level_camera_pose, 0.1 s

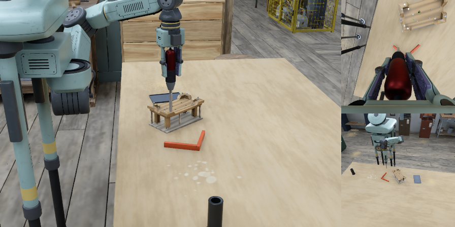R -2 475 1430, 0 100 -1, 87 1 50, 35. Base. Camera 760, 0 41 91, 100 0 0
R500619607500600499587501550035 B500500500

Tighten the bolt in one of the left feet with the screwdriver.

R497618619500600499572500569000
